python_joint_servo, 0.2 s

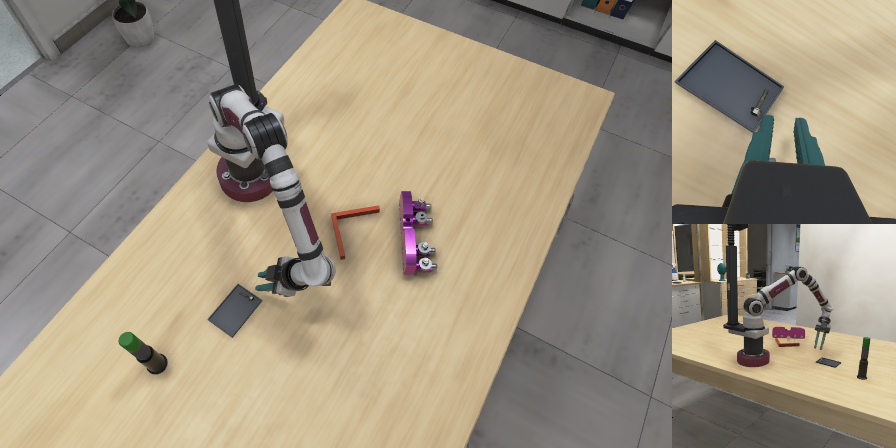R joints 32 52 88 -51 87 111, 237 -265 65, -62 -9 -78, -38 91 19, 20. Camera 629 -577 1158, -25 43 -87, 86 51 0
arm.servo_j([0.558, 0.910, 1.538, -0.882, 1.514, 1.940])
arm.gripper.move(0.020)

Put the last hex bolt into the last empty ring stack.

arm.servo_j([0.647, 0.925, 1.499, -0.860, 1.504, 2.137])
